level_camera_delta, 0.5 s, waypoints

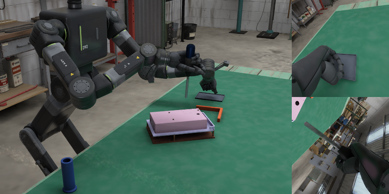R 212 414 1317, 74 17 -65, 64 10 76, 0, tips 17 44 122, 24 53 126, 6 51 124, -10 37 75, -23 36 73. L 366 688 1784, 36 93 3, 16 -3 -99, 0, tips 18 -39 106, 19 -51 108, 6 -45 63, -10 -43 56, -22 -42 51. Base. Camera 719, 0 37 93, 100 1 0

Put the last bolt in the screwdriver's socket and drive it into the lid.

R509444552533522495500t502507497i499494498m500498499r500503490l502503486 L486453456478573493500t503486491i503513491m500500501r499501500l500500500 B500500500
